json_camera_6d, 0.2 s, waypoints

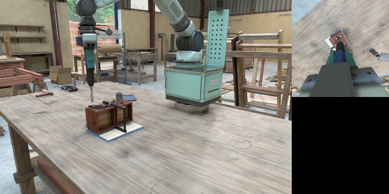R -233 -135 888, 1 97 25, -43 -22 87, 31. Camera 389, -1 -97 -26
{"arm": {"position": [-0.233, -0.135, 0.888], "rotation": [-0.902, 0.116, -0.417, -0.433, -0.223, 0.874], "gripper": 0.031}}

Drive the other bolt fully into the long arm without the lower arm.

{"arm": {"position": [-0.204, -0.137, 0.888], "rotation": [-0.901, 0.118, -0.418, -0.434, -0.223, 0.873], "gripper": 0.000}}
